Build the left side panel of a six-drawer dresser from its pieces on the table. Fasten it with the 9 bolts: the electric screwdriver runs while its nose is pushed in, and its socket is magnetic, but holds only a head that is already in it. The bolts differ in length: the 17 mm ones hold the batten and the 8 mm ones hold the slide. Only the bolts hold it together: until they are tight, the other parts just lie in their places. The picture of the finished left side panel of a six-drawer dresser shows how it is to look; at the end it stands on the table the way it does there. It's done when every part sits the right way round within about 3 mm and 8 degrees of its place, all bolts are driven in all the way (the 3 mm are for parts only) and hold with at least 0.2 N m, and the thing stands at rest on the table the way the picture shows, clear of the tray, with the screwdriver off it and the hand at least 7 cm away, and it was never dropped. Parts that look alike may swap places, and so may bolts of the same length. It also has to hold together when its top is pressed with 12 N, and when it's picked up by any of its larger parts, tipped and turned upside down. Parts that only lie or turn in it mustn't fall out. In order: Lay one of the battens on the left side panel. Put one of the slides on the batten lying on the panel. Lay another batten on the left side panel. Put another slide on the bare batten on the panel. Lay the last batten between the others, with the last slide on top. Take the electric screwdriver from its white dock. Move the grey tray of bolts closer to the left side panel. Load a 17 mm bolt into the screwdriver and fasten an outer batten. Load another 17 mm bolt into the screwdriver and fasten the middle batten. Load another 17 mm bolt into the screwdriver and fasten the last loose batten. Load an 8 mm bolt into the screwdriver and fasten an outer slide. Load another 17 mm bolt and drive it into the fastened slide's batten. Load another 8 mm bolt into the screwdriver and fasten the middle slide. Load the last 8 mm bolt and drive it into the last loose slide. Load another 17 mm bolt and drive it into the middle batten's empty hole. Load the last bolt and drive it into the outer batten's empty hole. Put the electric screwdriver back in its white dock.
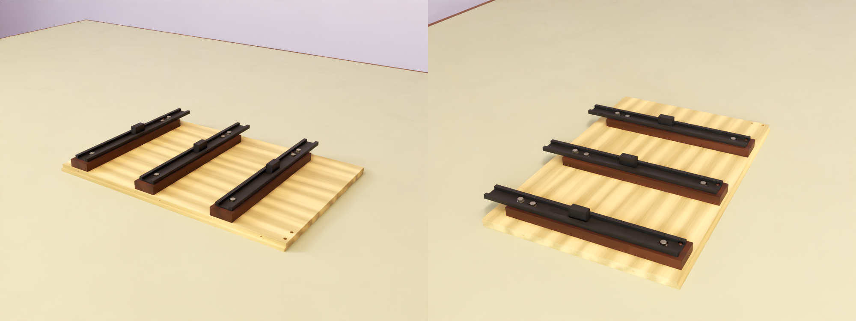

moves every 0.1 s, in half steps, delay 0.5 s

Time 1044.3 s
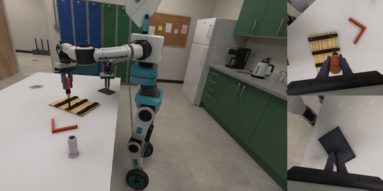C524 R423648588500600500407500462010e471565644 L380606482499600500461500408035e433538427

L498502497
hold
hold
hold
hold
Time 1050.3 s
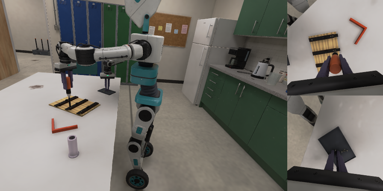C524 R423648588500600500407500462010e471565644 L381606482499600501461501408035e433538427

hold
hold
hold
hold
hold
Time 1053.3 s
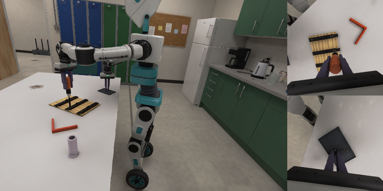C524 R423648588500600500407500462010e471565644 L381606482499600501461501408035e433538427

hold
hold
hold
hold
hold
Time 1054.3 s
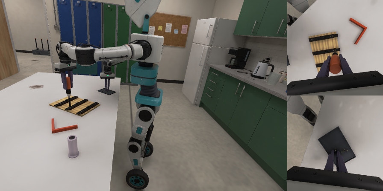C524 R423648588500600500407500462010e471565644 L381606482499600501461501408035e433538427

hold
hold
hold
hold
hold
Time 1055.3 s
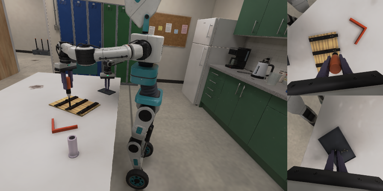C524 R423648588500600500407500462010e471565644 L381606482499600501461501408035e433538427

hold
hold
hold
hold
hold
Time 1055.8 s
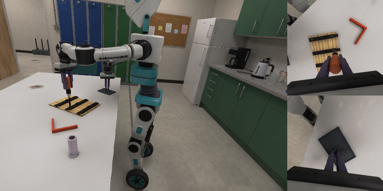C524 R423648588500600500407500462010e471565644 L381606482499600501461501408035e433538427

hold
hold
hold
hold
hold
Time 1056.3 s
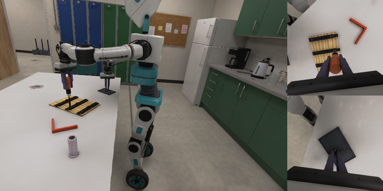C524 R423648588500600500407500462010e471565644 L381606482499600501461501408035e433538427

L499502498
L498500497
L498498494
L498496494
L498496497
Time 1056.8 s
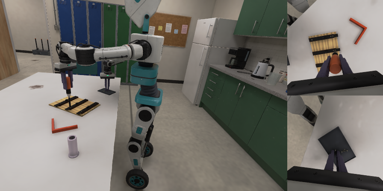C524 R423648588500600500407500462010e471565644 L381606482499600501461501408035e433538427

hold
L499498503
L500500507
L500502507
L499500506
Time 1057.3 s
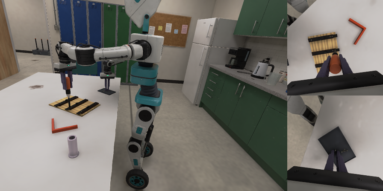C524 R423648588500600500407500462010e471565644 L380606480499600501461500408035e434538426

hold
hold
hold
hold
hold
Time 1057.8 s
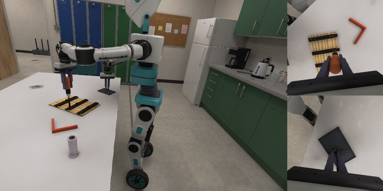C524 R423648588500600500407500462010e471565644 L380606482499600500461500408035e433538427

hold
hold
hold
hold
hold
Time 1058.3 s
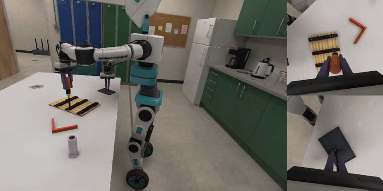C524 R423648588500600500407500462010e471565644 L380606482499600500461500408035e433538427

hold
hold
hold
hold
hold
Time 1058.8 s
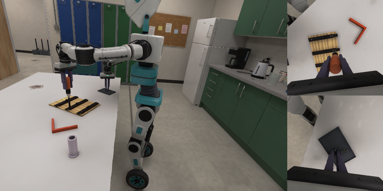C524 R423648588500600500407500462010e471565644 L380606482499600500461500408035e433538427

hold
hold
hold
hold
hold
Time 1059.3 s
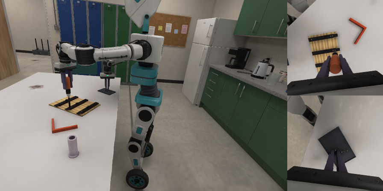C524 R423648588500600500407500462010e471565644 L380606482499600500461500408035e433538427

hold
hold
hold
hold
hold
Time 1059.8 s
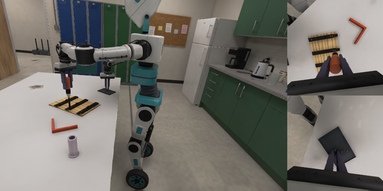C524 R423648588500600500407500462010e471565644 L380606482499600500461500408035e433538427

hold
hold
hold
hold
hold
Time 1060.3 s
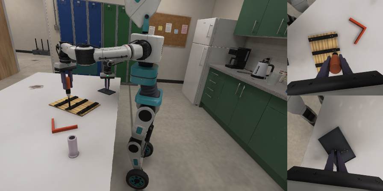C524 R423648588500600500407500462010e471565644 L380606482499600500461500408035e433538427

hold
hold
hold
hold
hold
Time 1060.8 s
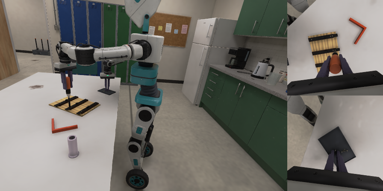C524 R423648588500600500407500462010e471565644 L380606482499600500461500408035e433538427

hold
hold
hold
hold
hold
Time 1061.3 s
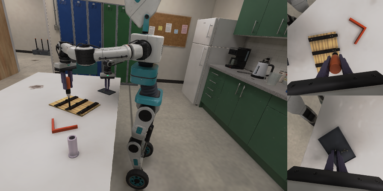C524 R423648588500600500407500462010e471565644 L380606482499600500461500408035e433538427

hold
hold
hold
hold
hold
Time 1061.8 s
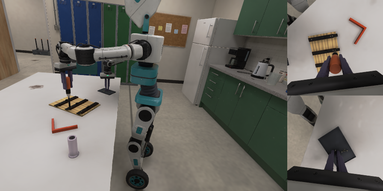C524 R423648588500600500407500462010e471565644 L380606482499600500461500408035e433538427

hold
hold
hold
hold
hold
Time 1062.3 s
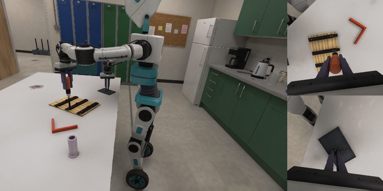C524 R423648588500600500407500462010e471565644 L380606482499600500461500408035e433538427

hold
hold
hold
hold
hold
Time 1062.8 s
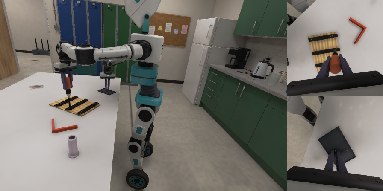C524 R423648588500600500407500462010e471565644 L380606482499600500461500408035e433538427

hold
hold
hold
hold
hold
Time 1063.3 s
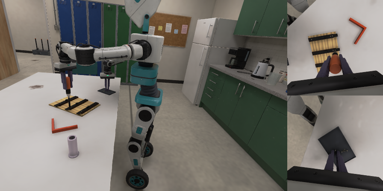C524 R423648588500600500407500462010e471565644 L380606482499600500461500408035e433538427

hold
hold
hold
hold
hold
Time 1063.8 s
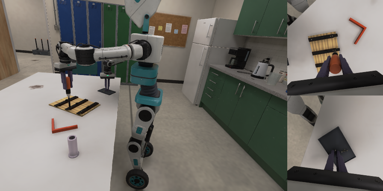C524 R423648588500600500407500462010e471565644 L380606482499600500461500408035e433538427

hold
hold
hold
hold
hold
